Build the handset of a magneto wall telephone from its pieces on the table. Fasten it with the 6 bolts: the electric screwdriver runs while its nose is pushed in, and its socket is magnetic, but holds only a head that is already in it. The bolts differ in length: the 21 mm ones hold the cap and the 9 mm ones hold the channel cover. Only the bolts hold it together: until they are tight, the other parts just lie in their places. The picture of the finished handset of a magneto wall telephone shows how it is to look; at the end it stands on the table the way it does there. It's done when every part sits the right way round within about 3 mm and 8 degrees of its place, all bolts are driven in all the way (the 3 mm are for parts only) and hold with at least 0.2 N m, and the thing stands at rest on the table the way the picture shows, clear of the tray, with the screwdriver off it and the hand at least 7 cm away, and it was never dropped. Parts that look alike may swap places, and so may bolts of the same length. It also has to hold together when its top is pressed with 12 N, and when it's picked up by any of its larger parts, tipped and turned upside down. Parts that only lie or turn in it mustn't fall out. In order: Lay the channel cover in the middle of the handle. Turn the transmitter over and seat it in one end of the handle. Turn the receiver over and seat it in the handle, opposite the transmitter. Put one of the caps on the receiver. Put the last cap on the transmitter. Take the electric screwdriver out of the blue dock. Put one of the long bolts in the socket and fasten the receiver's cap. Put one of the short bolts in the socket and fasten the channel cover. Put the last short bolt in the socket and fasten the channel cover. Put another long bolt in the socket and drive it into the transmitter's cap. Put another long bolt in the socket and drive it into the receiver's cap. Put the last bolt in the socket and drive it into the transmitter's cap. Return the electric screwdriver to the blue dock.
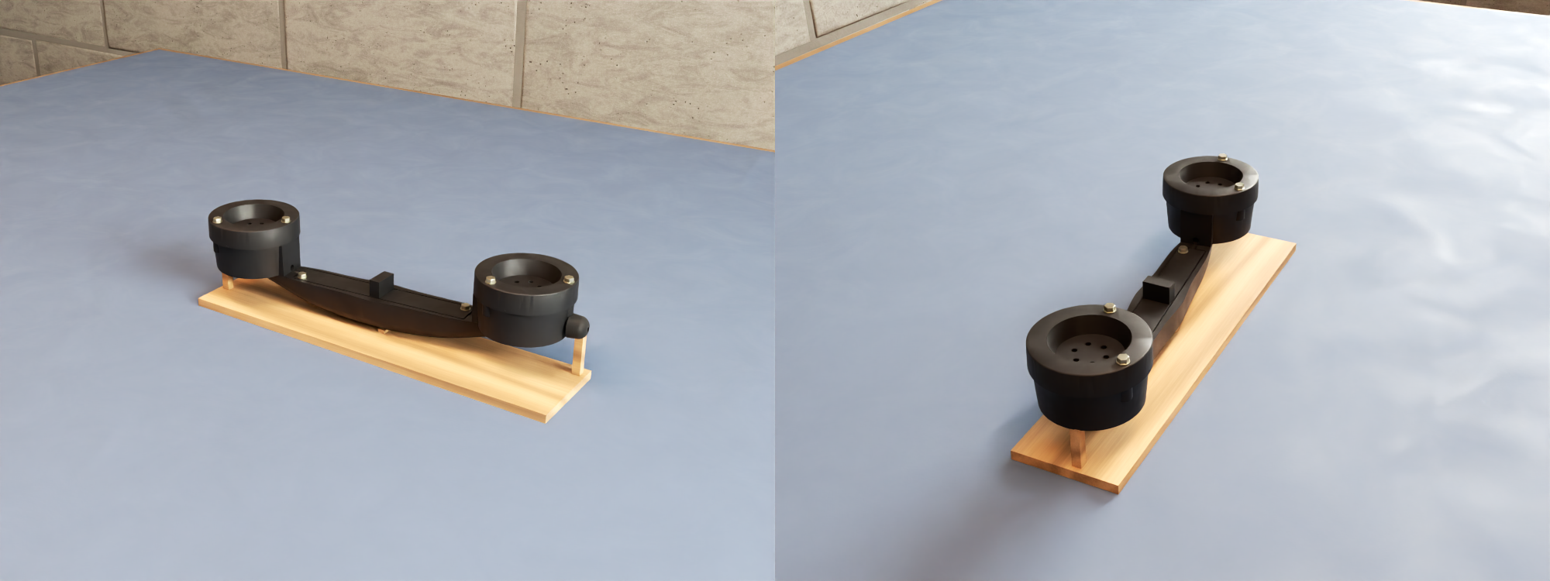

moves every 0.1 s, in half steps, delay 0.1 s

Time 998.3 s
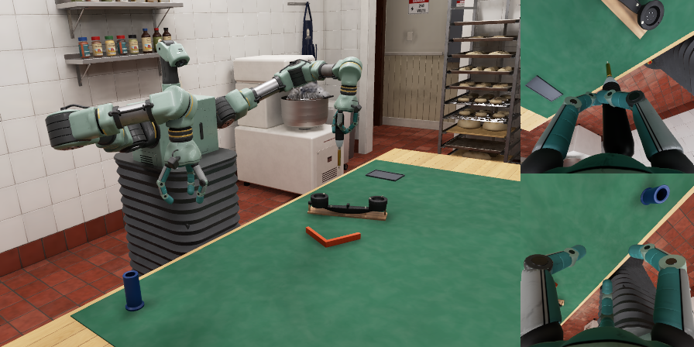C517 R448597533500600501418499557070t500457645i537521645m463521646e381550535 L576595687491599506430498428031t500490636i493483642m459503643e538542740

B500449499
B500453500
B501457500
B501461500
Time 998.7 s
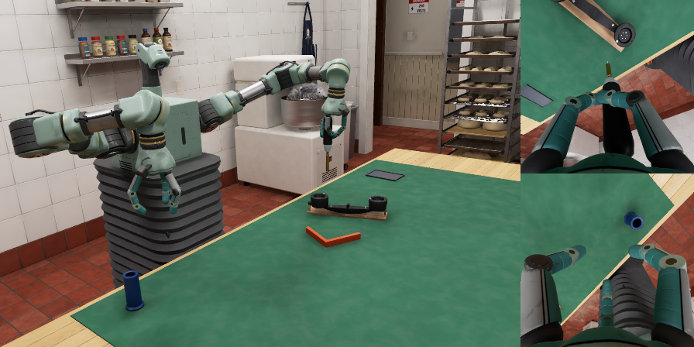C517 R435597517500600500418500557070t500457645i537521645m463521646e367550519 L562595671491599506430498428031t500490636i493483642m459503643e524542724

B500466500
B500471500
B500476500
B500480500
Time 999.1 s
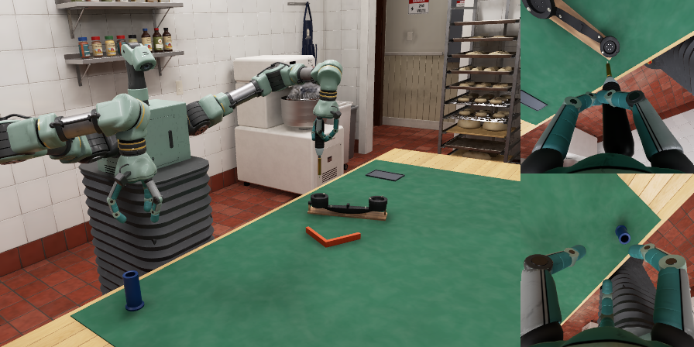C517 R427597507500600501418500557070t500457645i537521645m463521646e358550508 L554595660491599506430498428031t500490636i493483642m459503643e515542713

B500486500
B500491500
hold
hold
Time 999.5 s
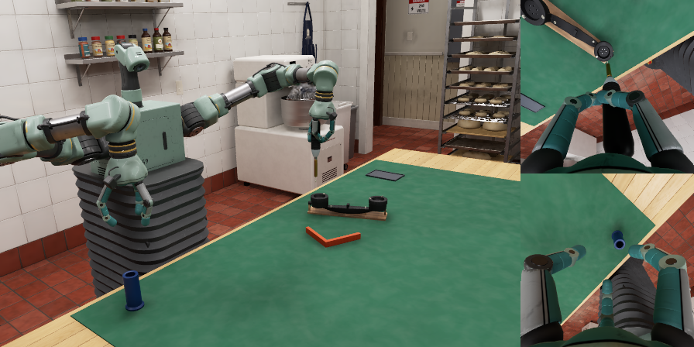C517 R423597503500600501418500557070t500457645i537521645m463521646e354550503 L551595656491599506430498428031t500490636i493483642m459503643e511542708

hold
hold
hold
hold
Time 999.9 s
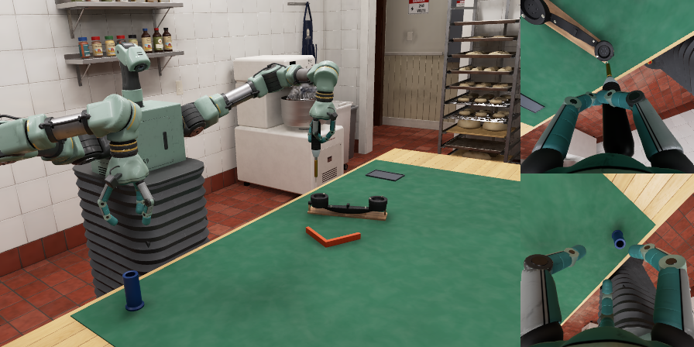C517 R424597504500600500418500557070t500457645i537521645m463521646e354550503 L551595657491599506430498428031t500490636i493483642m459503643e511542708

hold
hold
hold
hold
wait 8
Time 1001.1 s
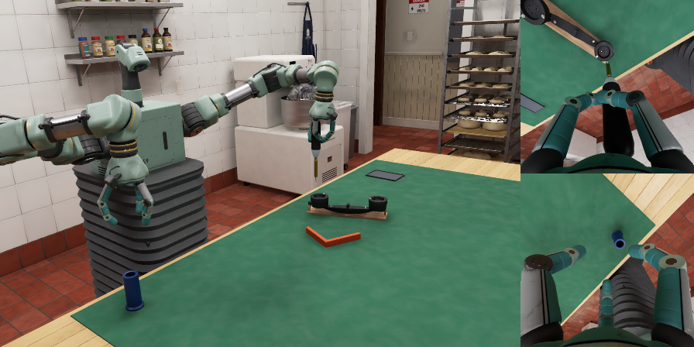C517 R424597503500600500418500557070t500457645i537521645m463521646e354550503 L551595657491599506430498428031t500490636i493483642m459503643e511542708

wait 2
L494502499
L490514497e508520499
L485526496
L481534497
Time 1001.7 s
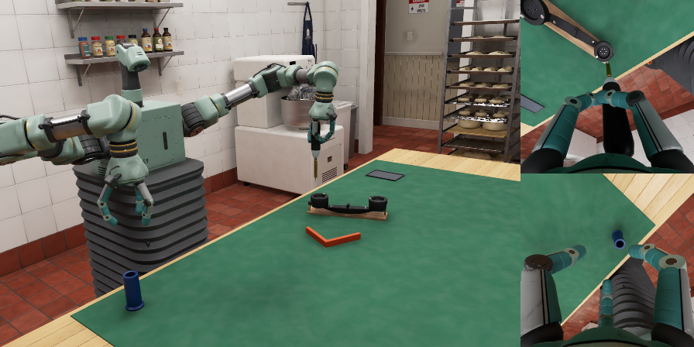C517 R424597503500600500418500557070t500457645i537521645m463521646e354550503 L551596657491599506430498428031t500490636i493483642m459503643e511543708

L479532495
L479528495
L485518494500500498500
L489508495
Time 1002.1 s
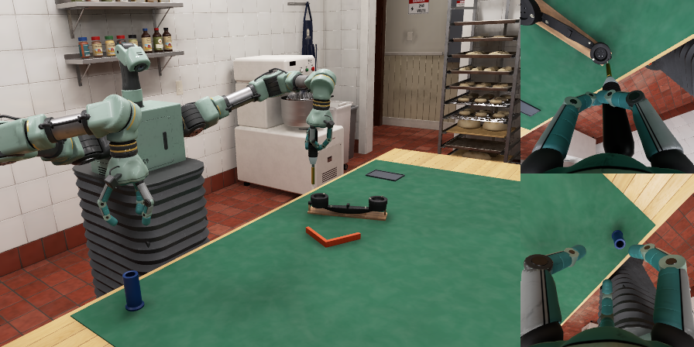C517 R424597503500600500418500557070t500457645i537521645m463521646e354550503 L548602656491599506430498428031t500490636i493483642m459503643e512548710

hold
hold
hold
hold
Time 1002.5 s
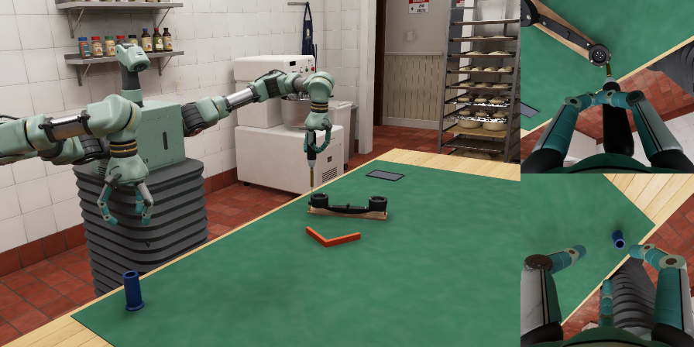C517 R424597503500600500418500557070t500457645i537521645m463521646e354550503 L547604655492599506430499428031t500490636i493483642m459503643e512549711

hold
hold
hold
hold
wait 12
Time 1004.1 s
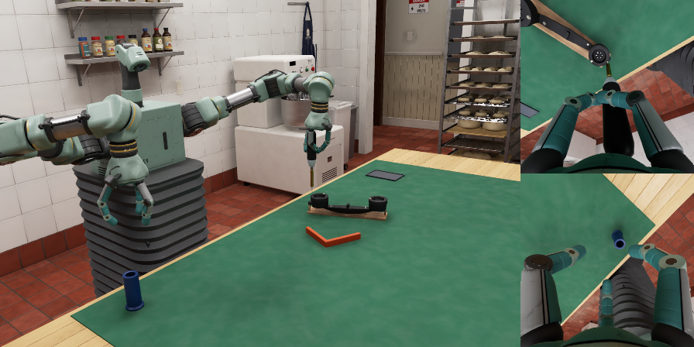C517 R424597503500600500418500557070t500457645i537521645m463521646e354550503 L547604655492599506430498428031t500490636i493483642m459503643e512549711

hold
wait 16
L496502501502500500500
L496512501
L496516501504500499500
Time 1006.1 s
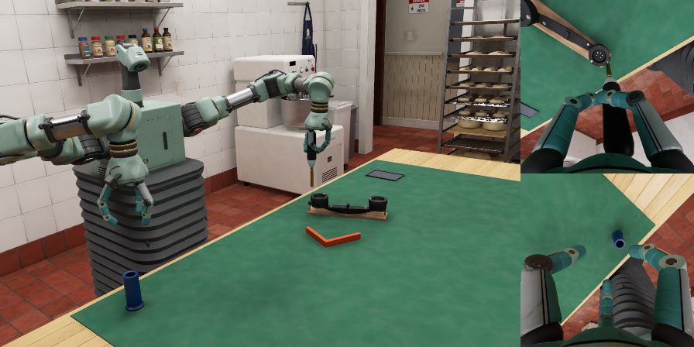C517 R424597503500600500418500557070t500457645i537521645m463521646e354550503 L547604655492599506430499428031t500490636i493483642m459503643e512549711

L496514503
L498508502
hold
hold
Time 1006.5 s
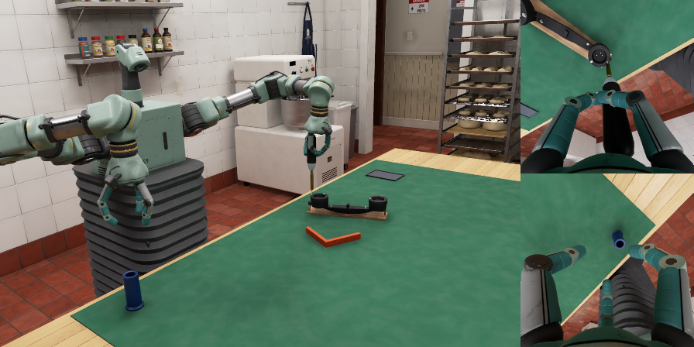C517 R424597503500600500418500557070t500457645i537521645m463521646e354550503 L547607656492599508430500428031t500490636i493483642m459503643e513550710

hold
L496494501
hold
hold
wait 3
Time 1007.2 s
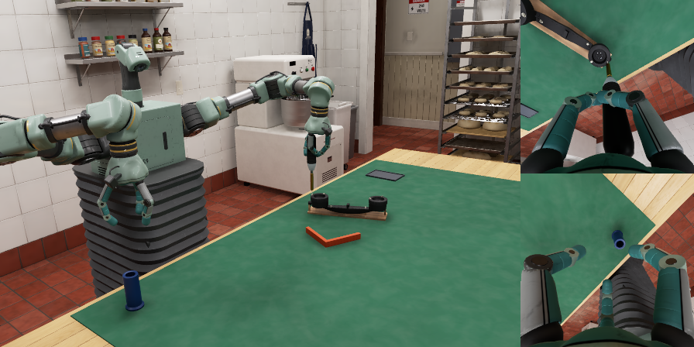C517 R424597503500600500418500557070t500457645i537521645m463521646e354550503 L547608656492599508430500428031t500490636i493483642m459503643e513550711

hold
hold
hold
hold
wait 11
